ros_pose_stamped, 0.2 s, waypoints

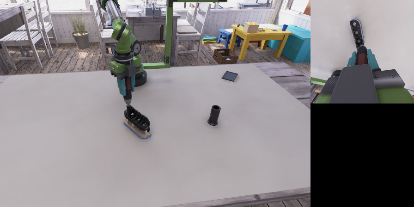R 427 -32 201, 0 0 -100, 57 -82 0, 32. Camera 1067 -12 604, -80 11 -60, 13 99 1
pose: {position: {x: 0.4269, y: -0.0318, z: 0.2010}, orientation: {x: -0.954, y: -0.300, z: -0.001, w: 0.001}}
gripper: {position: 0.0317}

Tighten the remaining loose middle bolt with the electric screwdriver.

pose: {position: {x: 0.4261, y: -0.0298, z: 0.2020}, orientation: {x: -0.954, y: -0.300, z: -0.001, w: 0.001}}
gripper: {position: 0.0001}
